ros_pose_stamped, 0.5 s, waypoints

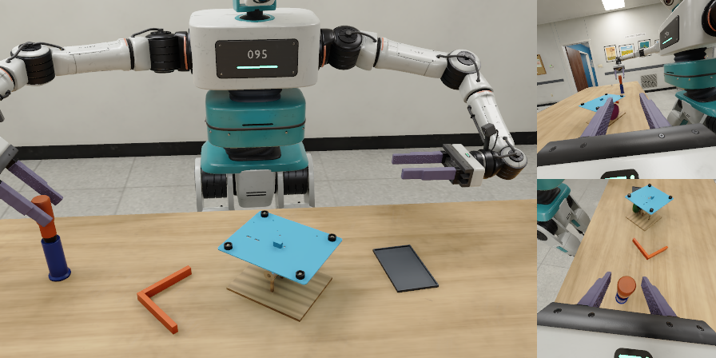R 453 -457 938, 0 64 -77, 100 0 0, 70. L 381 317 962, -1 -100 2, -100 1 0, 60. Base. Camera 1355 -82 1503, -86 8 -50, 9 100 0
right_pose: {position: {x: 0.4527, y: -0.4573, z: 0.9376}, orientation: {x: -0.665, y: -0.665, z: -0.241, w: 0.239}}
right_gripper: {position: 0.0701}
left_pose: {position: {x: 0.3810, y: 0.3165, z: 0.9623}, orientation: {x: 0.496, y: -0.496, z: 0.502, w: 0.506}}
left_gripper: {position: 0.0603}
base: {forward: 0.0000, left: 0.0000, turn_left: 0.000}

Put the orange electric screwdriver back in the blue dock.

right_pose: {position: {x: 0.4528, y: -0.4583, z: 0.9986}, orientation: {x: -0.664, y: -0.665, z: -0.241, w: 0.240}}
left_pose: {position: {x: 0.3810, y: 0.3165, z: 0.9622}, orientation: {x: 0.496, y: -0.496, z: 0.502, w: 0.506}}
